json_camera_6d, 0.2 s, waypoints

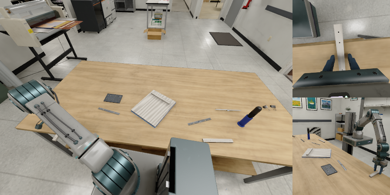R -609 210 849, 0 69 73, -99 -10 10, 42. Base. Head -80 47. Camera 785, 0 -68 -73
{"arm": {"position": [-0.609, 0.210, 0.849], "rotation": [-0.140, 0.719, -0.681, -0.990, -0.099, 0.100], "gripper": 0.042}, "base": [0.000, 0.000, 0.000], "head": [-1.395, 0.816]}

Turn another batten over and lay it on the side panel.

{"arm": {"position": [-0.609, 0.216, 0.855], "rotation": [-0.133, 0.718, -0.683, -0.991, -0.093, 0.094], "gripper": 0.042}, "base": [0.000, 0.000, 0.001], "head": [-1.389, 0.816]}
